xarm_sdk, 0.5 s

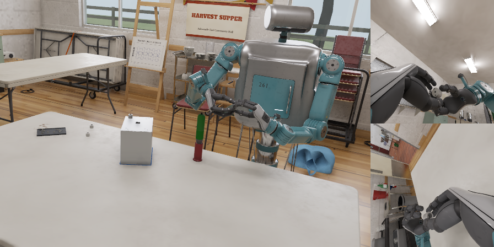R 450 -93 1084, 0 100 0, 64 0 -77, 15, tips 15 30 124, 22 60 127, 4 60 125. L 450 -72 1083, -1 -100 1, -64 0 -77, 35, tips 15 -22 125, 21 -72 126, 4 -71 126. Base. Camera 1739 272 1459, -86 -38 -33, -43 90 7
right.set_servo_cartesian([450.5, -93.5, 1083.8, -89.6, -40.0, -0.4])
right.set_gripper_position(131)
right.move_thumb(14.6, 29.9, 124.4)
right.move_index(21.9, 59.7, 126.7)
right.move_middle(4.1, 59.6, 125.3)
left.set_servo_cartesian([450.2, -71.7, 1083.4, -89.0, -39.8, 178.6])
left.set_gripper_position(306)
left.move_thumb(14.7, -21.9, 124.6)
left.move_index(21.4, -71.6, 125.6)
left.move_middle(4.0, -71.3, 125.5)
base.move(0.0, 0.0, 0.0)

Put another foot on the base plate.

right.set_gripper_position(1)
right.move_thumb(16.7, 37.9, 123.4)
right.move_index(21.2, 52.8, 124.6)
right.move_middle(4.2, 57.8, 124.5)
left.set_servo_cartesian([449.5, -61.0, 1083.7, -89.0, -39.8, 178.6])
left.set_gripper_position(307)
left.move_thumb(14.9, -21.3, 124.6)
left.move_index(21.4, -70.8, 125.5)
left.move_middle(4.1, -71.2, 125.5)
base.move(0.0, -0.1, 0.0)
